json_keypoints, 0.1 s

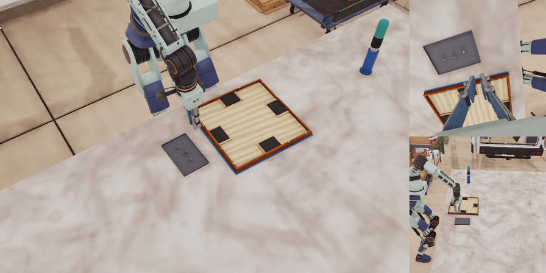R 443 -174 71, 0 12 -99, -100 3 1, 15. Base. Camera 1214 -636 1099, -53 34 -78, 56 83 -1
{"arm": {"points": [443.8, -188.2, 190.1, 460.8, -174.3, 70.9, 425.8, -173.1, 71.2]}, "base": [0.0, 0.0, 0.000]}

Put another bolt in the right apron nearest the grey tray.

{"arm": {"points": [448.2, -169.2, 190.7, 466.1, -193.5, 73.0, 428.1, -192.8, 73.2]}, "base": [0.0, -0.1, 0.000]}
